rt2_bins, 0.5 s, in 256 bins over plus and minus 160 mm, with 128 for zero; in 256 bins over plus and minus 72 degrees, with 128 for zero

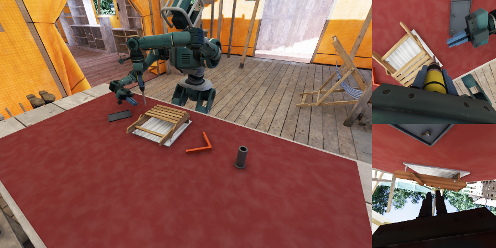R 496 -92 98, 6 94 -35, -92 -9 -38, 10. L 485 -1 249, 1 -1 -100, -70 -71 1, 34. Base. Camera 1087 734 598, -67 -48 -57, -57 82 -2

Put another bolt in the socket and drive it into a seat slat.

0 137 115 117 79 76 165 232 119 217 126 128 128 128 255 128 128 128
